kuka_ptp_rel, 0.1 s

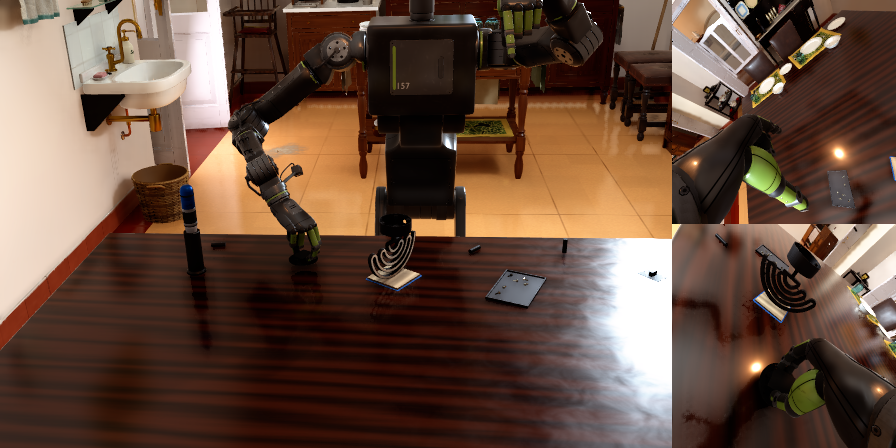R joints 16 54 -28 96 78 -57 -42, 434 -283 41, 0 0 -100, 56 83 0, 32, tips 16 25 124, 23 72 126, 6 72 125, -11 43 56, -22 42 50. L joints 101 25 -46 80 58 -115 39, 541 170 549, 0 0 -100, -100 0 0, 72, tips 15 12 123, 16 -105 124, 6 -44 75, -10 -40 67, -22 -38 63. Torso joints 453. Base. Camera 2046 0 828, -91 -11 -40, -11 99 -4

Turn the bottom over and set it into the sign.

R: GRIP(16.7)
L: GRIP(71.9)
L: SET_little({little_x 0.2, little_y 0.0, little_z -1.1})
